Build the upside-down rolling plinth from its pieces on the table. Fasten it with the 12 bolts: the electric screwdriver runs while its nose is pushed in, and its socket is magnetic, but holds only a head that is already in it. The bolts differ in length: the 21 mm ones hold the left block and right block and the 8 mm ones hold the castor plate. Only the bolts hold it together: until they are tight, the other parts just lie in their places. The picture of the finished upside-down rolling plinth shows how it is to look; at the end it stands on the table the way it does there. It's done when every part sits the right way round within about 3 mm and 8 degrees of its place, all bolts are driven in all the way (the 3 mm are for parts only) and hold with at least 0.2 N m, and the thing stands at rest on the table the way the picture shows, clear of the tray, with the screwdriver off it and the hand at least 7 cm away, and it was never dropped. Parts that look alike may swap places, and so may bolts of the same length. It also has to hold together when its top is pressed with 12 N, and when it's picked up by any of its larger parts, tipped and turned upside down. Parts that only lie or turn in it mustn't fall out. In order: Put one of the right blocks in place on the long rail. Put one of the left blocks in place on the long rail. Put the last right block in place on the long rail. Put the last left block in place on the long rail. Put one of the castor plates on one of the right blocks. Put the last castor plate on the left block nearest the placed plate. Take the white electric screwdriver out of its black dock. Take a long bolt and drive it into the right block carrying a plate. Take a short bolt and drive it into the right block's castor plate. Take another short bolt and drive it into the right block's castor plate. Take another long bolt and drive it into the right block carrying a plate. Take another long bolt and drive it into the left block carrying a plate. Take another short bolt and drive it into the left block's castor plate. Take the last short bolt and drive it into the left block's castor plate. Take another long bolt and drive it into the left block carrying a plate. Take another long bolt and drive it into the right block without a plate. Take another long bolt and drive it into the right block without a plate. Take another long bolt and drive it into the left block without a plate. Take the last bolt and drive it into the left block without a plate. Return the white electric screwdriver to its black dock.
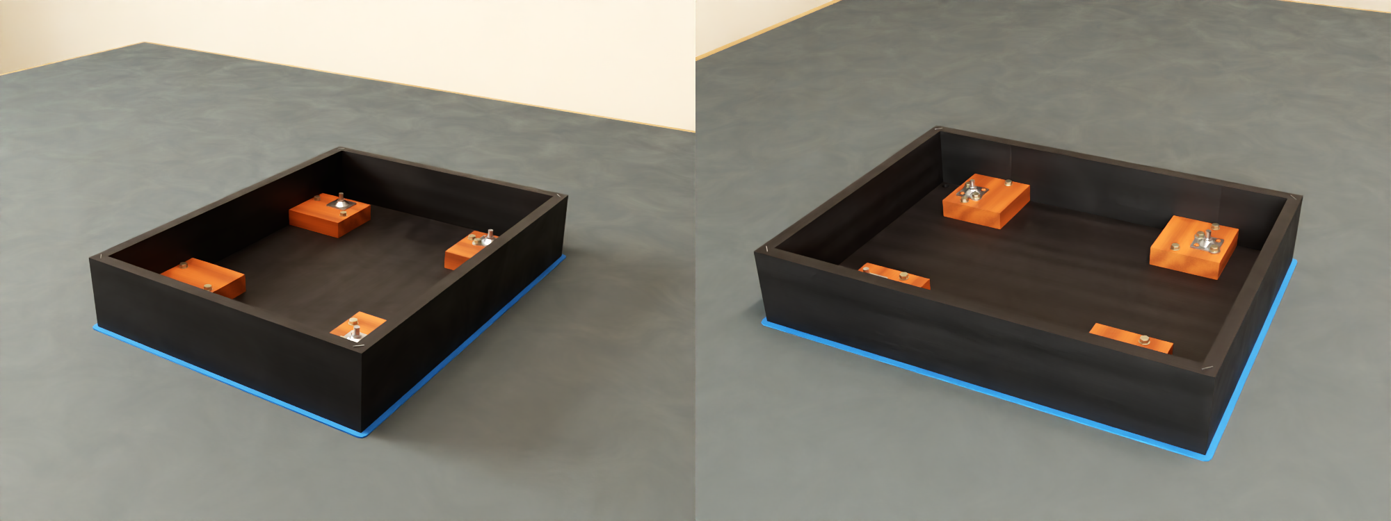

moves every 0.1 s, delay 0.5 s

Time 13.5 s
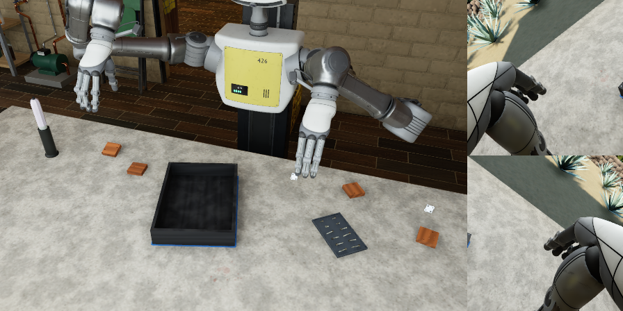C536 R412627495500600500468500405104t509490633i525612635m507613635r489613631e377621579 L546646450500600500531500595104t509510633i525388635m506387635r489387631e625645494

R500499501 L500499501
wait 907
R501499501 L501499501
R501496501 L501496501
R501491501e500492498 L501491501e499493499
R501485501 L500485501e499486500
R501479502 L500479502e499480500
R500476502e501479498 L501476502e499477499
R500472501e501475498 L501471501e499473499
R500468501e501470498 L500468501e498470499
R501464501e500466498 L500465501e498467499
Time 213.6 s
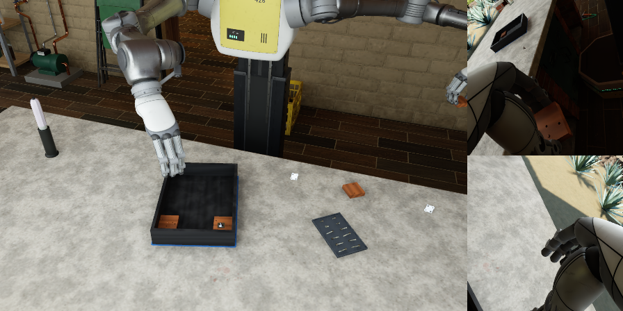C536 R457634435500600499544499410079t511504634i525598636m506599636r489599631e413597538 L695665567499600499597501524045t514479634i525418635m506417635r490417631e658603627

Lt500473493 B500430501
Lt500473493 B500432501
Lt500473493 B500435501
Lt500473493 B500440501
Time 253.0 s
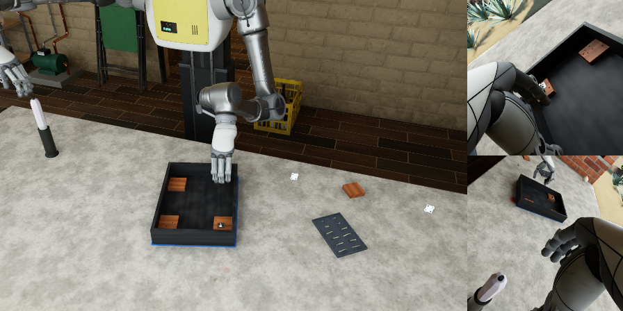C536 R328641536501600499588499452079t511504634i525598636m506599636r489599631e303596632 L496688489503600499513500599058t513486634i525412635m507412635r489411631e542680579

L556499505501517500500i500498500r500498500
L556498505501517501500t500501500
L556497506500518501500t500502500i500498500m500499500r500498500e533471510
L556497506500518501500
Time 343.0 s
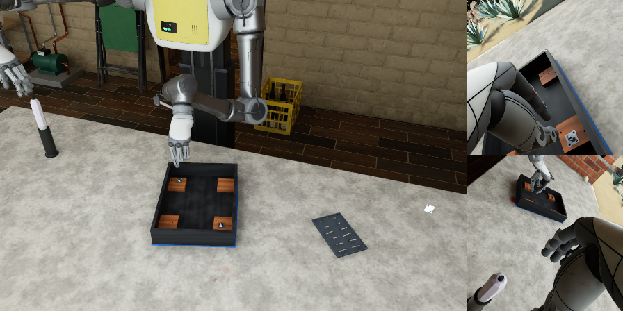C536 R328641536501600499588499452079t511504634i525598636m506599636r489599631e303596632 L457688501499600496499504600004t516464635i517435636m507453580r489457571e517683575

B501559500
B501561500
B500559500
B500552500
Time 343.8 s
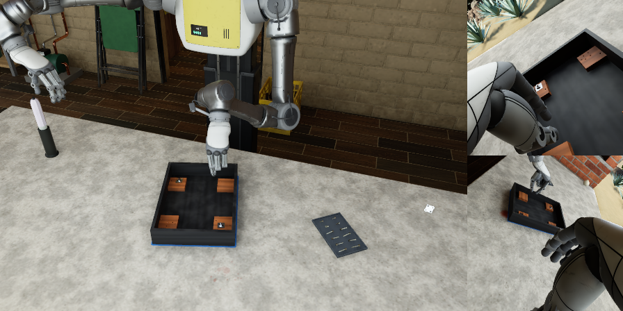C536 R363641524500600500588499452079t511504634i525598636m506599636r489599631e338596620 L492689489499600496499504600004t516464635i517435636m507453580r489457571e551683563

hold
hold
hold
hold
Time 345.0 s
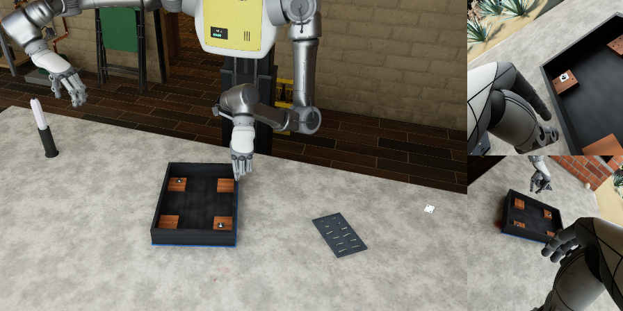C536 R375641521501600499588499452079t511504634i525598636m506599636r489599631e351596616 L504688485499600496499504600004t516464635i517435636m507453580r489457571e564683559

hold
hold
hold
hold
hold
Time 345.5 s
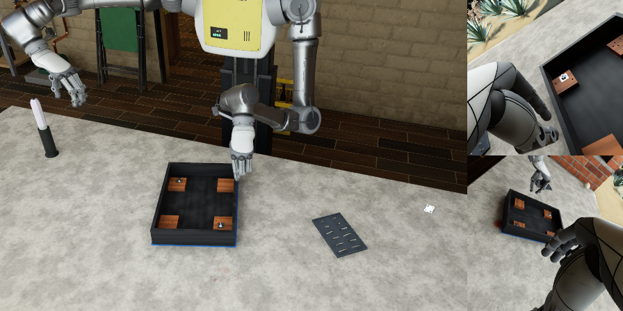C536 R375641521501600499588499452079t511504634i525598636m506599636r489599631e351596616 L504688485499600496499504600004t516464635i517435636m507453580r489457571e564683559

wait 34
Lt500499500i500501500
L508500499500501500500t500501500i500500499
L519500498500502500500t500499500i500501500
L532500497500503500500t500501500i500499500
L542499496500504500500
L548499496501505500500t500502500i500498500
L552499496501505500500t500499500i500501500e545493509
L553499496500505500500t500501500i500498500
L554499496500505500500t500499500i500501500
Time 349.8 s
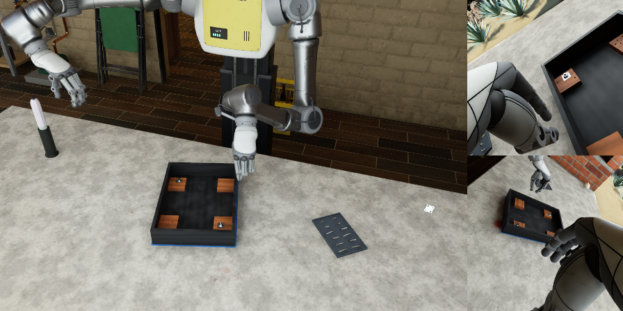C536 R375641521501600499588499452079t511504634i525598636m506599636r489599631e350596616 L507689485499600496500504600003t516464635i517435636m507453580r489457571e567683560

L553499495500505500500t500502500i500498500
L553499495500505500500t500499500i500501500
L554499495500506500500t500502500i500497500
L555499496500506500500t500499500i500500499
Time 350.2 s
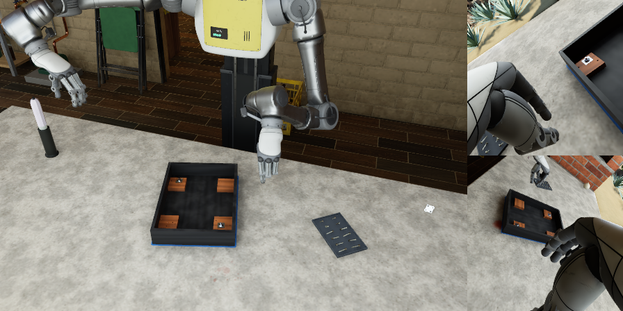C536 R375641521501600499588499452079t511504634i525598636m506599636r489599631e351596616 L529688483499600497508503600004t516464635i517435636m507453580r489457571e588681565

L554500496501505500500t499503500i499497500
L552501496501505500500t500500499i499500500
L551501495500505500500t499503500i499497500
L552500494500505500500t500500499i500500499
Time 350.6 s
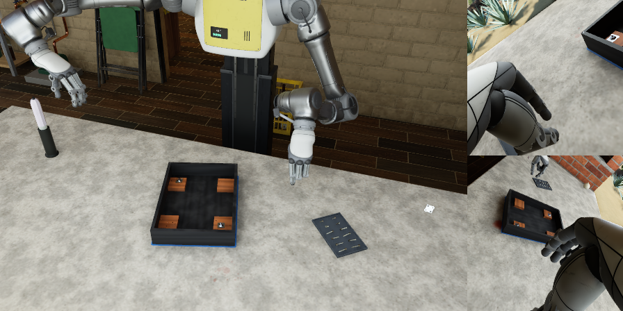C536 R375641521501600499588499452079t511504634i525598636m506599636r489599631e351596616 L552688480499600497516503599005t516465635i517434636m507453580r489457571e606675571

L553500494500505499500t500502500i500497500
L553500496500505499500i500498500
L552500497500505500500t500502500i500497500
L552499497500505500500
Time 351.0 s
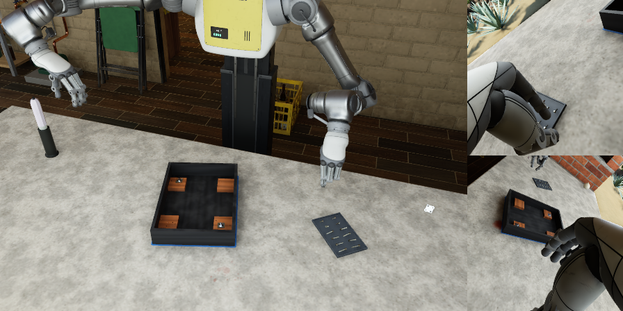C536 R375641521501600499588499452079t511504634i525598636m506599636r489599631e351596616 L574689478499600498525502597007t516466634i516433636m507453580r489457571e621666577

L553499496500505499500t500502500
L554500496500505499500i500498500
L554499496500505500500e513481497
L552498495500505500500t500501500
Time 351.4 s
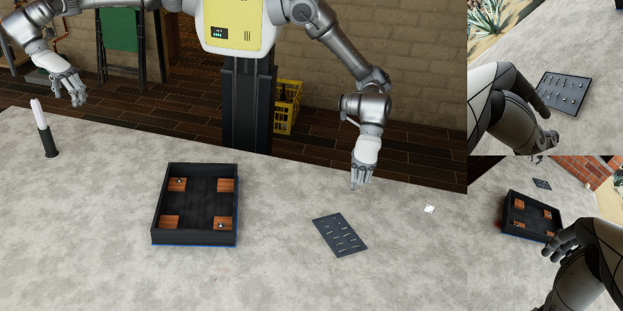C536 R375641520501600499588499452079t511504634i525598636m506599636r489599631e351596616 L597689476499600499533501595009t516468634i517431635m507453580r489457571e633655581

L552498495500505499500
L553498496500505499500t500502500
L551501496500505499500
L549505495500505499500
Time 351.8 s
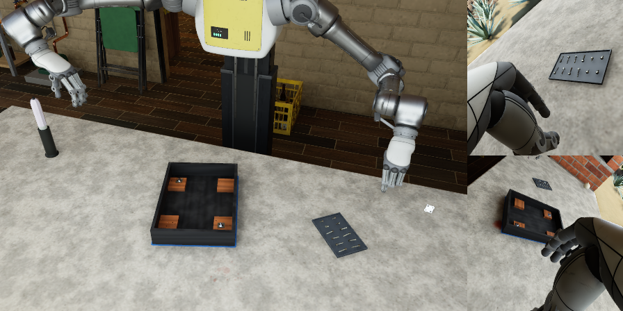C536 R375641520501600499588499452079t511504634i525598636m506599636r489599631e351596616 L619689474500600500540501592012t515469634i517429635m507453580r489457571e640645582

L538517497500504499500i499499500
L523530500
L510533502
L502527502
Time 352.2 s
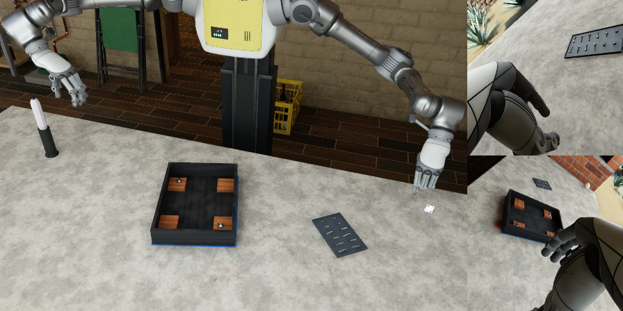C536 R375641520500600499588499452079t511504634i525598636m506599636r489599631e351596616 L642689471499600500547501588014t515471634i517428635m507453580r489457571e644638577

L499515501500500499500
hold
L499500501
hold
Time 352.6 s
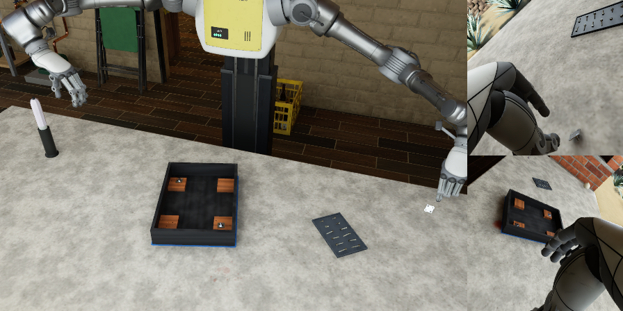C536 R376641520500600499588499452079t511504634i525598636m506599636r489599631e351596616 L656699470499600500551501586015t515471634i516428635m507453580r489457571e641640571

hold
hold
hold
hold
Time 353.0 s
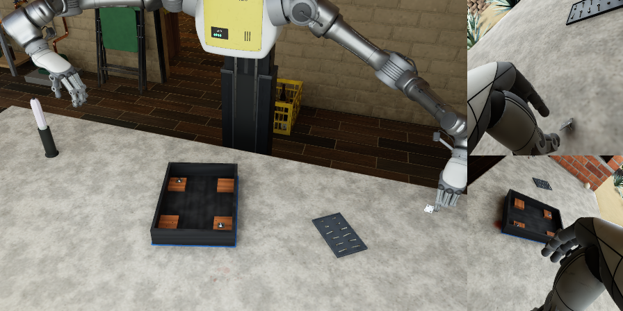C536 R375641520500600499588499452079t511504634i525598636m506599636r489599631e351596616 L656704470500600500551500586015t515471634i516428635m507453580r489457571e640641570

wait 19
L498500503
L495502505500498500500
L493505506500497500500
L493508506
L494510505500499500500
L497510503500499500500
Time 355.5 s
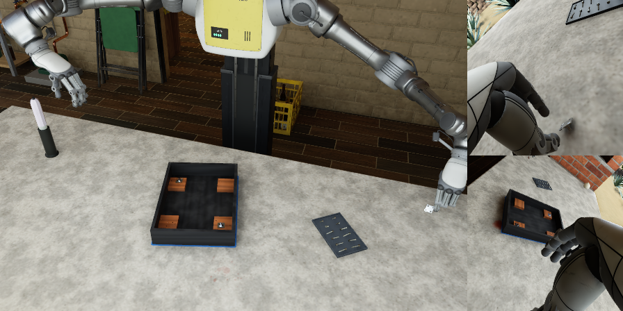C536 R375641520500600499588499452079t511504634i525598636m506599636r489599631e351596616 L656705470500600500551500586015t515471634i516428635m507453580r489457571e640642570

L499507501
hold
hold
Lt500499500
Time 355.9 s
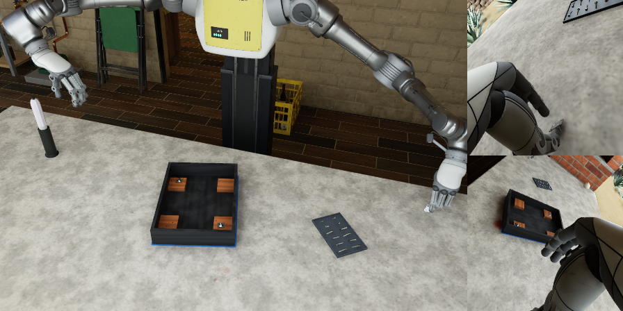C536 R375641521500600499588499452079t511504634i525598636m506599636r489599631e351596616 L653708472500600500549500587015t515471634i516428635m507453580r489457571e639644573

Lt501496500i500503500
hold
Lt500496500
Lt500497500i500503500
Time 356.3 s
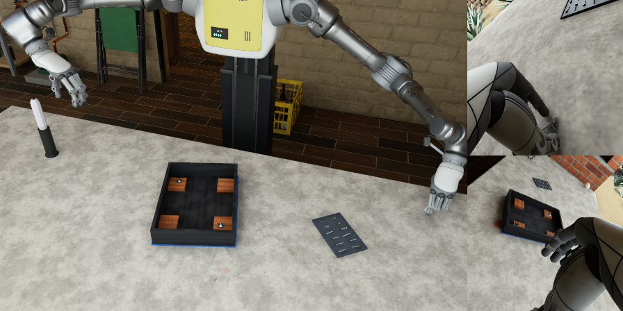C536 R375641520500600499588499452079t511504634i525598636m506599636r489599631e351596616 L653710472500600500548500588015t515471634i516428635m507453580r489457571e638645573

Lt500497501i500503501
Lt500497500i500503500
Lt501496500i501505500
Lt501495500i501506500
hold
